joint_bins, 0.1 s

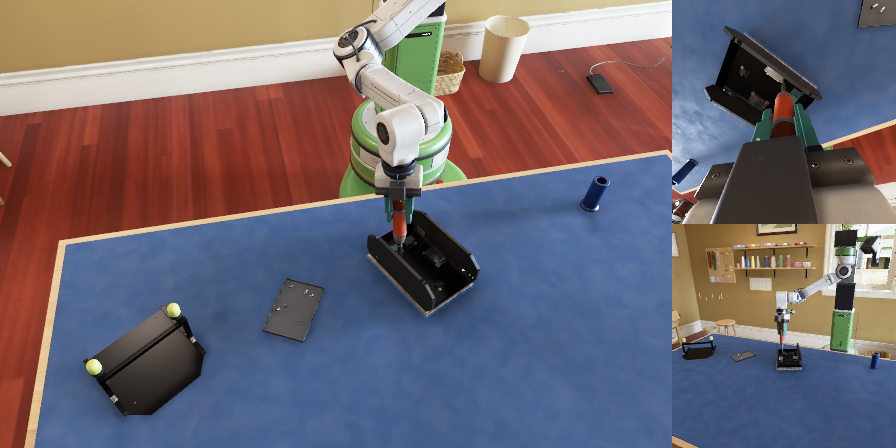R joints 81 58 -84 102 61 -93 37, 787 -297 936, 14 6 -99, -35 -93 -11, 30. Torso joints 504. Base. Camera 1539 -594 1819, -64 13 -75, 20 98 0

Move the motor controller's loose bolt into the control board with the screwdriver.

135 125 129 131 129 131 123 0 128 128 128 128
